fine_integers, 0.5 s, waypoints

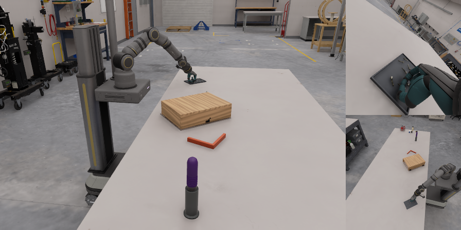R 436 430 1, -6 6 -100, 75 66 0, 0, tips 15 34 90, 16 45 91, 6 38 54. Base. Camera 664 -1588 607, -17 90 -40, 98 18 -1
43636,43022,69,-12573,-27929,-523,0,1479,3407,8979,1630,4476,9120,575,3755,5406,0,0,0

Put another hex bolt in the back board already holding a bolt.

43620,43116,1747,-12565,-27922,-541,0,1582,3707,8875,1675,4147,8953,576,3705,5445,-4,-23,0
